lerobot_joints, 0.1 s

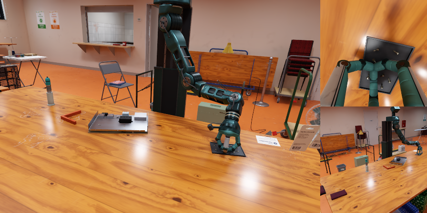R joints -55 27 61 -42 -74 -104, 417 345 1, 6 -1 -100, -97 24 -7, 0, tips 0 -8 136, 7 4 136, -7 4 136. Torso joints 686. Base. Camera 1263 180 494, -93 -17 -34, -19 98 5
{"j1.pos": -55.2, "j2.pos": 26.7, "j3.pos": 61.2, "j4.pos": -42.2, "j5.pos": -74.1, "j6.pos": -103.8, "grip.pos": 0, "thumb_x.pos": 0.0, "thumb_y.pos": -7.6, "thumb_z.pos": 136.3, "index_x.pos": 6.9, "index_y.pos": 4.0, "index_z.pos": 135.8, "middle_x.pos": -7.2, "middle_y.pos": 4.1, "middle_z.pos": 136.2, "t1.pos": 685.8, "forward.pos": 0.0, "left.pos": 0.0, "turn_left.pos": 0.0}

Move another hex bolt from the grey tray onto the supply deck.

{"j1.pos": -55.1, "j2.pos": 26.3, "j3.pos": 63.3, "j4.pos": -41.9, "j5.pos": -75.4, "j6.pos": -105.1, "grip.pos": 0, "thumb_x.pos": 0.0, "thumb_y.pos": -5.0, "thumb_z.pos": 135.0, "index_x.pos": 3.2, "index_y.pos": 2.1, "index_z.pos": 133.4, "middle_x.pos": -3.4, "middle_y.pos": 2.3, "middle_z.pos": 133.8, "t1.pos": 685.7, "forward.pos": 0.0, "left.pos": 0.0, "turn_left.pos": 0.0}
